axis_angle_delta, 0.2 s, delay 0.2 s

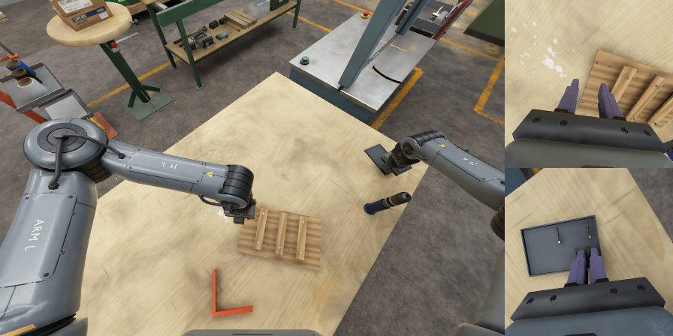R 561 -622 20, 17 -39 -90, -91 -41 0, 11. L 339 38 81, -1 -1 -100, -9 -100 1, 38. Base. Head 0 64. Camera 222 0 717, 44 0 -90, 0 -100 0

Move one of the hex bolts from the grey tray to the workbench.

right position: 0.0 -0.1 -0.1; gripper: 0.0
left position: 0.0 0.0 0.0
base: 0.0 0.0 0.0
head: 0.1 0.0
